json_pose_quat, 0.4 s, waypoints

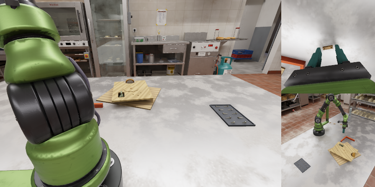R 262 239 24, 0 0 -100, -47 88 0, 46. Camera -174 -122 314, 90 -2 -43, -3 -100 -1
{"arm": {"position": [0.262, 0.239, 0.024], "rotation": [0.001, -0.245, 0.970, 0.002], "gripper": 0.046}}

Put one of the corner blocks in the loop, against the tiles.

{"arm": {"position": [0.261, 0.239, 0.008]}}
